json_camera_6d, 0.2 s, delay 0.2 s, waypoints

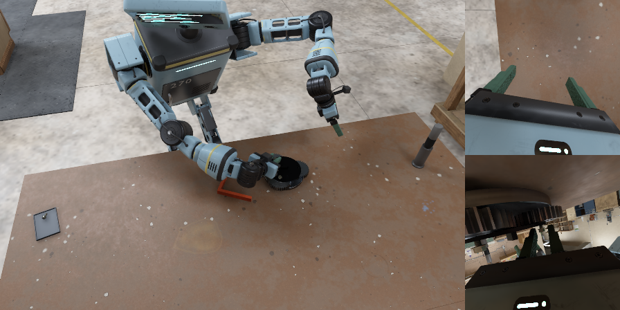R 166 12 1396, 53 -27 80, -81 -44 39, 23. L 425 -125 1436, 51 62 60, -7 72 -69, 101. Base. Camera 1078, -1 -69 -73
{"right": {"position": [0.166, 0.012, 1.396], "rotation": [-0.251, 0.856, 0.452, -0.807, -0.442, 0.391], "gripper": 0.023}, "left": {"position": [0.425, -0.125, 1.436], "rotation": [0.855, -0.316, -0.411, -0.065, 0.721, -0.690], "gripper": 0.101}, "base": [0.000, 0.000, 0.000]}

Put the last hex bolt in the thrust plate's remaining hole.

{"right": {"position": [0.154, 0.001, 1.365], "rotation": [-0.258, 0.856, 0.447, -0.806, -0.446, 0.389], "gripper": 0.022}, "left": {"position": [0.425, -0.125, 1.435], "rotation": [0.862, -0.309, -0.401, -0.062, 0.722, -0.690], "gripper": 0.101}, "base": [0.000, -0.001, 0.000]}
